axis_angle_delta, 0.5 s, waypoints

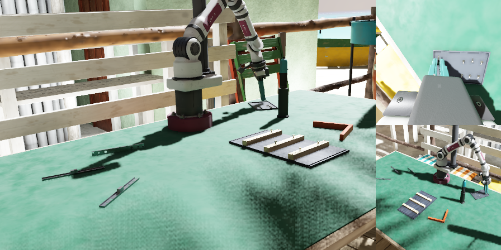R -58 461 29, -1 22 -98, 81 -57 -14, 6. Camera 1165 -850 396, -78 56 -26, 60 80 -5

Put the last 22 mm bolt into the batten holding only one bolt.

position: 13.4 -2.9 14.9; rotation: -0.84 -0.05 0.54 18.6; gripper: 0.0
